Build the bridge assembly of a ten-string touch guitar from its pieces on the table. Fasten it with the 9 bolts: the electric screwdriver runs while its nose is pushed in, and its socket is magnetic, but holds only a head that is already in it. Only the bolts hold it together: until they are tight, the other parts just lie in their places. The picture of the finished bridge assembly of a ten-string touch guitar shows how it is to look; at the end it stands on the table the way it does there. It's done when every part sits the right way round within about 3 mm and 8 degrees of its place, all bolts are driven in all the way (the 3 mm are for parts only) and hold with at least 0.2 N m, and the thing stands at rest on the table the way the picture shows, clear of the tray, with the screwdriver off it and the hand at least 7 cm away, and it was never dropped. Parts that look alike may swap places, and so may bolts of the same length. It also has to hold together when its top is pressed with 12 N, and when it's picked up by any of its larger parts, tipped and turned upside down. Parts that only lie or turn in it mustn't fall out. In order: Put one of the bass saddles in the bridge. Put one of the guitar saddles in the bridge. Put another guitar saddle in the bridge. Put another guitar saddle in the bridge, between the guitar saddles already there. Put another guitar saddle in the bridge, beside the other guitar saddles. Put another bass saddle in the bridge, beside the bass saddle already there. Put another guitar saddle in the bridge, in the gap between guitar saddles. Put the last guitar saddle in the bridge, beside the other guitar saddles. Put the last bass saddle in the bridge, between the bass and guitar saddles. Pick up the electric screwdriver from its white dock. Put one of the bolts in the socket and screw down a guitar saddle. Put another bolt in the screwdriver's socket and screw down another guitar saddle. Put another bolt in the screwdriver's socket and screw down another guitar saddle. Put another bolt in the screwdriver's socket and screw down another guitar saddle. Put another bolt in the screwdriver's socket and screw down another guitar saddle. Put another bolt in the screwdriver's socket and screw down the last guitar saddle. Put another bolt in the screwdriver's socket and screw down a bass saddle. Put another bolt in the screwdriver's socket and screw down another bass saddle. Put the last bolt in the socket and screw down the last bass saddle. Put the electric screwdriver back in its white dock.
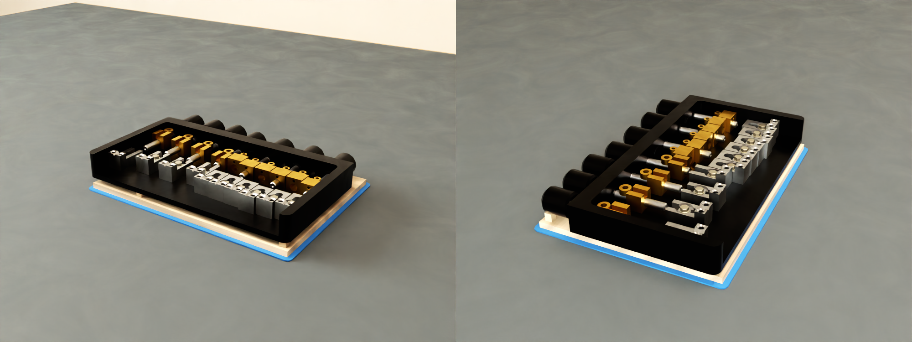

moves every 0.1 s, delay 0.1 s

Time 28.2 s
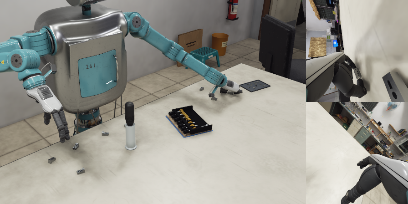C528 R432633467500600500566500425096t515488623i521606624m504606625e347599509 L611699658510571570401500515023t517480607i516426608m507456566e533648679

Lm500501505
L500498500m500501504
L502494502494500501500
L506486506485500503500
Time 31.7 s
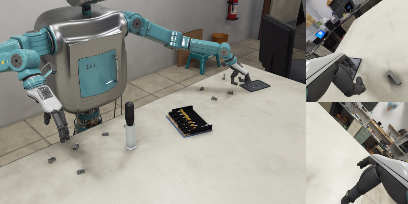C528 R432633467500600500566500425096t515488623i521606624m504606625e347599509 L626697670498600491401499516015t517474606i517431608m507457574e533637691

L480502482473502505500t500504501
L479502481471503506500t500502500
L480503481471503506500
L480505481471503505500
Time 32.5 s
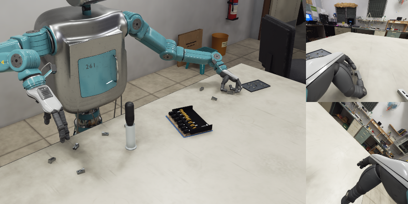C528 R432633467500600500566500425096t515488623i521606624m504606625e347599509 L610700654484570431403500523023t517479606i516427608m507457574e526650687

L500504499
hold
L499502500t501496500i501504500
Lt501490500i501510500
Lt500497500i500502500
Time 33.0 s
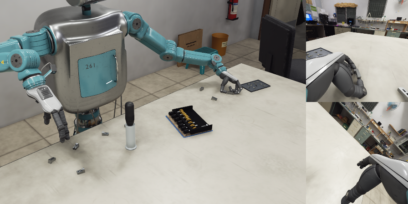C528 R431633467500600500566500425096t515488623i521606624m504606625e347599509 L610702654484570431403500523022t517479606i517427608m507457574e526650686

L500502500t500496499i500503499m500500498
Lt500495498i501504498m500500497
Li501505498m500500497
Lt500495498i501506498m500500497
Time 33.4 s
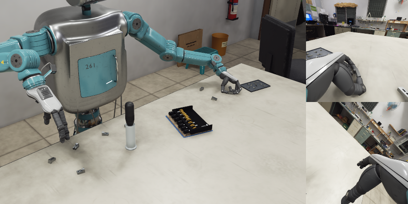C528 R431633467500600500566500425096t515488623i521606624m504606625e347599509 L610702653484570431403500523013t518473606i517433607m507457572e526650686

Lt500494498i501506498m500500497
Lm500500497
Li501507498m500500497
Lm500500497
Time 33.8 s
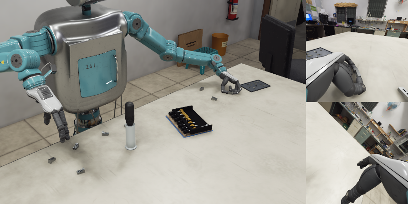C528 R431633467500600500566500425096t515488623i521606624m504606625e347599509 L610702654484570431403500523013t518473606i518433607m507457569e526650686

L500499500505500499500m500500497
L500497500511500498500m500500497
L500495500519500496500t500493498m500499498
L500494499526500494500m500499498
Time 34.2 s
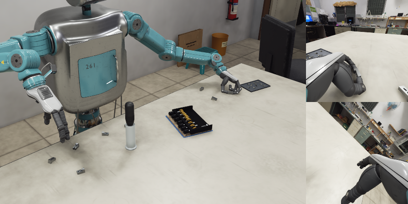C528 R432633467500600500566500425096t515488623i521606624m504606625e347599509 L610702654485576437403500523013t518473606i518433607m507457565e525650688

L499495497530500493500
L499497497531500493500m500499499
L499498497531500493500
L499498497531500493500
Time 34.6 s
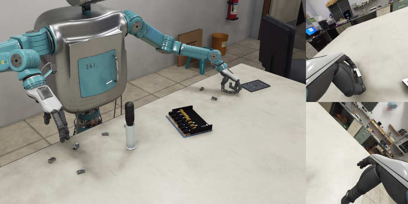C528 R431633467500600500566500425096t515488623i521606624m504606625e347599509 L610701655493596473403499523013t517473606i518434607m507456563e523644697

L500498497531500493500
L501499498531500493500
L500500499531500493500
L500500498531500493500
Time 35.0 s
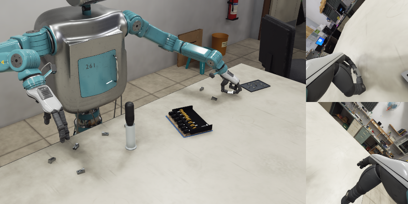C528 R431633467500600500566500425096t515488623i521606624m504606625e347599509 L610700656503598519403499522013t517473606i518434607m507455563e527642695

L499501498531500493500
L500502498530500493500
L500503498523500495500
L500504498514500497500t500495498i500504499
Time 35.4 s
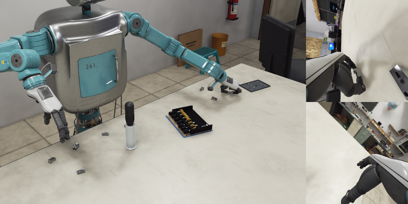C528 R432633467500600500566500425096t515488623i521606624m504606625e347599509 L611699656512580559402499522013t517473606i518434607m507455563e531646685

L500503499506501498500t500498500i500501500
L500502500t500501500i500499500
Lt500502500i500499500
Lt500503500i500498499
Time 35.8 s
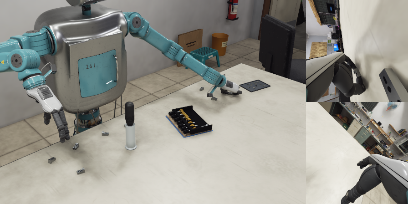C528 R432633467500600500566500425096t515488623i521606624m504606625e347599509 L611700656516571569403500522014t517473606i517433608m507455563e532648680

Lt500503501i500498500
Lt500507501i500494500m500500502
Lt500508501i499494500m500501506
Lt500508501i499495500m500502507
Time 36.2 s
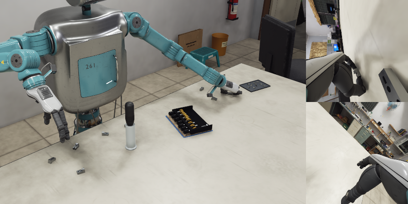C528 R431633467500600500566500425096t515488623i521606624m504606625e347599509 L611700656515571569403500522018t516476606i517430607m507455563e532648681

Lt500506500i499497500m500501507
Li500499500m500500506
L500500501
L501497501497500501500t503501499
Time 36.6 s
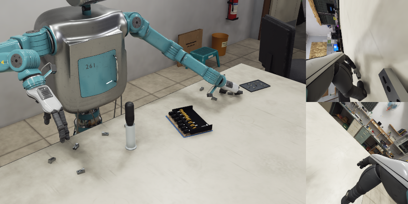C528 R431633467500600500566500425096t515488623i521606624m504606625e347599509 L611700656515571569403500522027t515483607i516425607m507457572e532648681

L504489504489500503500
L510483509480500504500t501499500i500502501
L519486516474500506500t500492500i501508501
L526494521471500507500t500488500i501512501
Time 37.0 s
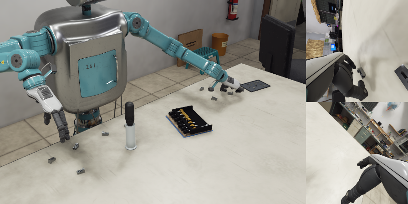C528 R432633467500600500566500425096t515488623i521606624m504606625e347599509 L613697658512581557403499522027t518483607i517425607m507456574e532644686

L530499525469500507500t500488500i501508500
L530499526469499507500i500506500
L526498522474499505500
L519499515481500503500t499504499i500502499
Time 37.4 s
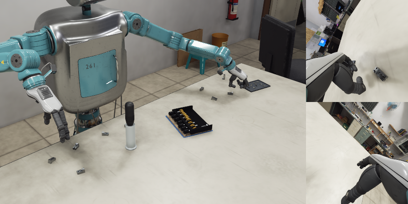C528 R432633467500600500566500425096t515488623i521606624m504606625e347599510 L624696666502598517403498523010t518471607i518436608m507456574e533637691

L510501507490500501500t500503499i501504498m500500499
L503501502t500499498i501506497m500500497
Lt500495498i501506497
L500500500m500500497
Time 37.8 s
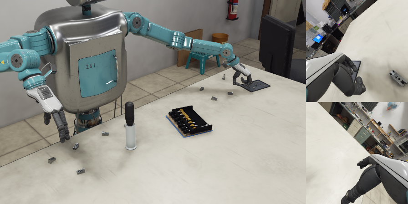C528 R432633467500600500566500425096t515488623i521606624m504606625e347599510 L629696669499600499403499523009t517472606i518440606m507456573e536636688

Lt500499501i499495502m499500502
hold
hold
Lm500500502
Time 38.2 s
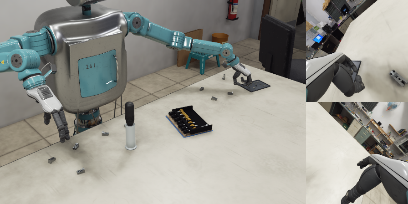C528 R432633467500600500566500425096t515488623i521606624m504606625e347599509 L629696669499600500403499523006t517469605i518439607m506456572e536636688

hold
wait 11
L499500499
L494500494498499503500
L487500488495498507500
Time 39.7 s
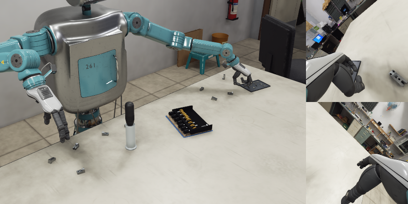C528 R432633467500600500566500425096t515488623i521606624m504606625e347599509 L629696669499600500403499523007t517469606i518437607m506457574e536637688

L479501481492497511500
L474501475491497514500
L473503474490497515500
L476505476491497514500
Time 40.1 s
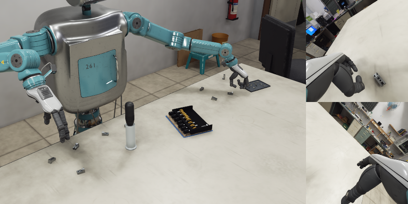C528 R432633467500600500566500425096t515488623i521606624m504606625e347599509 L620697661485598490403487520007t517469606i518437607m506457574e535637689

L484506484494498510500
L493507492
L499507498
L500506500
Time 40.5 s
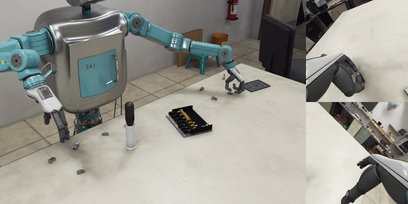C528 R432633467500600500566500425096t515488623i521606624m504606625e347599509 L612699654472594480405475518007t517469606i518437607m506457574e534639688

L500504500
L500503500
hold
hold
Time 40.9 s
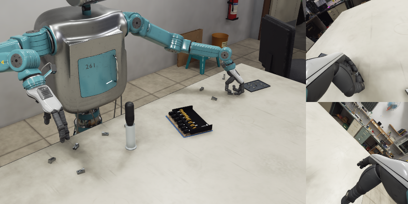C528 R431633467500600500566500425096t515488623i521606624m504606625e347599509 L613701654472594480405476518007t517469606i518438607m506457574e534640687

Lt500498501i500502501
Lt500499500i500501500
Lt501496499i501503499m500500498
L499502500t501494497i501505497m500500497
Lt501496498i501504498m500500497
Lt500497499i500503499m500500497
Lt500498500i500502500m500500497
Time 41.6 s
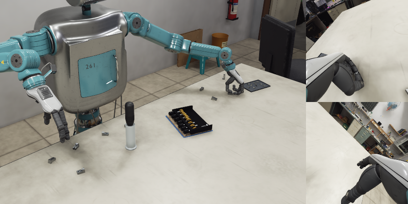C528 R431633467500600500566500425096t515488623i521606624m504606625e347599509 L612701653472594481405476518000t518464604i519442606m506457571e534640687

Li500503500m500500497
Lt500497499m500500497
Li500504499m500500497
Lt500496499i501504499m500500497
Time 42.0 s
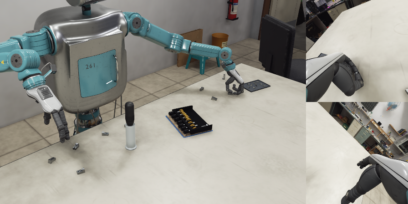C528 R431633467500600500566500425096t515488623i521606624m504606625e347599509 L613701653472594480405476518000t518463605i519442606m506456568e534640687

Lm500500497
hold
Lm500499498
hold
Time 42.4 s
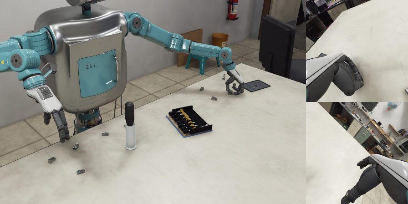C528 R431633467500600500566500425096t515488623i521606624m504606625e347599509 L613701654472594480405476518000t518463605i519442607m506456564e534640687

Lm500499499
hold
L500499500
L499494500
L495486493500498500500t500496498i500505498
L485478479499494500500
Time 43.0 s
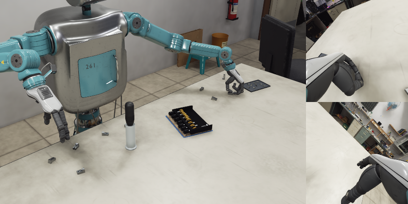C528 R432633467500600500566500425096t515488623i521606624m504606625e347599509 L612700654472594481405475518000t518463605i519442607m506455563e534640688

L476476467499492500500
L472479462499491500500t500495498
L472484460499491501500
L472489458499491501500i501505497
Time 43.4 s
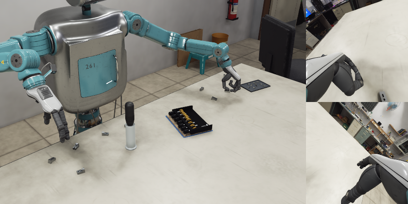C528 R431633467500600500566500425096t515488623i521606624m504606625e347599509 L604691642475594477403476508000t518463606i518443607m506455563e531639693

L472492456499491501500
L471493456498491500500
L470495456498491500500
L470497457499491501500
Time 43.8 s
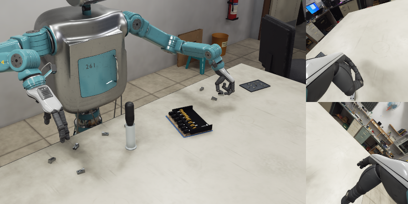C528 R432633467500600500566500425096t515488623i521606624m504606625e347599509 L592687623478594473403476496000t518463606i519443607m506455563e530644690

L471498457499491501500
L471500457499491500500
L470503457499491500500
L470504457499491500500
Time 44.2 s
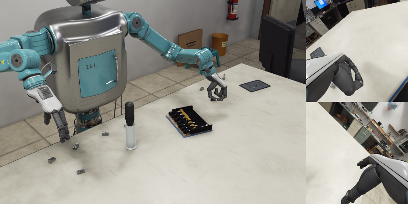C528 R432633467500600500566500425096t515488623i521606624m504606625e347599509 L579686605482593469405475483000t518463606i519443607m506455563e530651678

L470506457499491501500
L470508458499491501500
L473510462499492500500
L479510470499494499500
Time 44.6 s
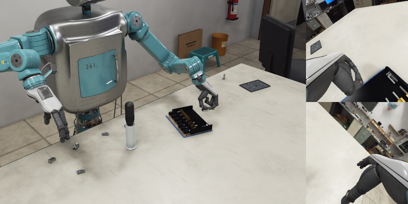C528 R432633467500600500566500425096t515488623i521606624m504606625e347599509 L566688586486593465408474470000t518463606i519443607m506455563e527660661

L487507481500496500500
L494503492500498500500
hold
L500501500
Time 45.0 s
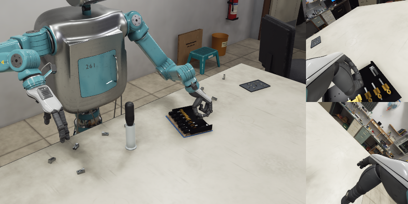C528 R432633467500600500566500425096t515488623i521606624m504606625e347599509 L560691577489593464410475464000t518463606i519443607m506455563e523663652

hold
hold
hold
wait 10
L499502499
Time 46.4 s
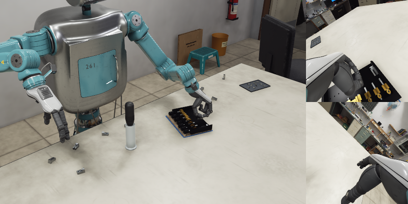C528 R432633467500600500566500425096t515488623i521606624m504606625e347599509 L560691577489592464410475464000t518463606i519443607m506455563e523663652

L498504499
L498506500
L499506500i501505498
L500507500
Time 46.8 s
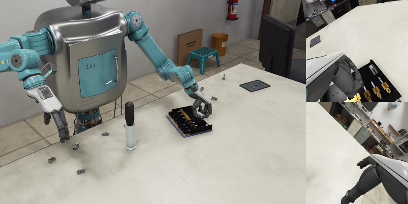C528 R432633467500600500566500425096t515488623i521606624m504606625e347599509 L559693577489593464410475464000t518463606i519443607m506455563e523663652

L500507500
L500507500
L500505500
L499503500
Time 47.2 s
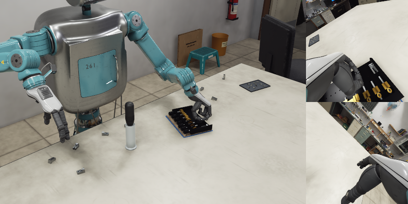C528 R432633467500600500566500425096t515488623i521606624m504606625e347599509 L559696577489593464410475464000t518463606i519443607m506455563e522664653

L499502500
hold
Lt500497499i500503499
Lt500499500i500500501
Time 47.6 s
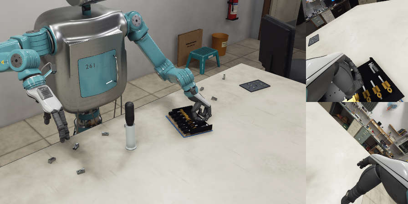C528 R431633467500600500566500425096t515488623i521606624m504606625e347599510 L559697577489592464410475464000t518463606i519443607m506455563e521664653

Lt500501500i500499500
Lt500502500i500498500
Li500498500
Lt500502500i500498500
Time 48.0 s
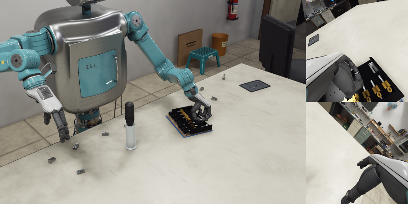C528 R432633467500600500566500425096t515488623i521606624m504606625e347599509 L559697577489593464410475464001t518465606i519442607m506455563e521664653

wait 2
L501500500499500502500t500503500i499497500m500500501
L501499500498500504500
L500498500498500504500m500501504
Lm500501507
